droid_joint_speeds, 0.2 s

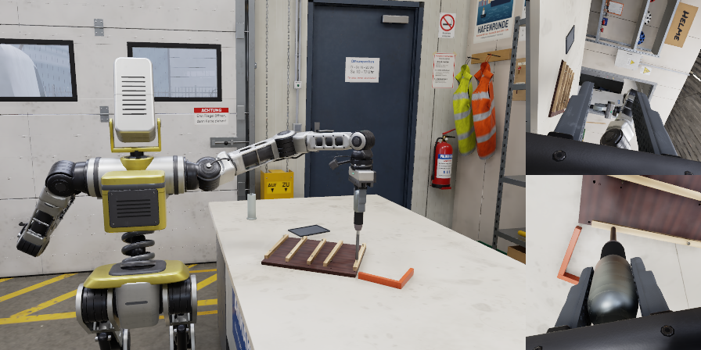R joints 142 68 42 68 73 95 133, -121 -685 970, 0 0 -100, 99 -13 0, 35. L joints 22 29 -10 111 -65 71 36, 399 73 971, 0 -100 0, 0 0 100, 40. Torso joints 307. Base. Camera -1332 -133 1301, 97 -19 -17, -19 -98 0

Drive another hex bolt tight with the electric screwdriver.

[-0.02, 0.01, 0.07, 0.01, 0.00, -0.05, 0.00, 0.77, 0.00, 0.00, -0.01, 0.01, -0.01, -0.01, 0.01, 0.64, 0.000, 0.000, 0.000, 0.00]
